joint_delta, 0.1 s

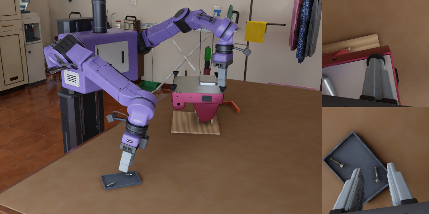R joints 112 27 29 57 -19 -94 9, 590 -369 44, -23 -12 -97, -47 88 0, 38. L joints 121 10 50 53 -13 -104 -105, 626 125 219, 0 0 -100, 23 -97 0, 0. Torso joints 642. Base. Camera 1325 -1069 587, -61 72 -33, 76 65 1

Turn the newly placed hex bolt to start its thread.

R499499501497502497500500 L463523585498434462192501 T499 B500500500
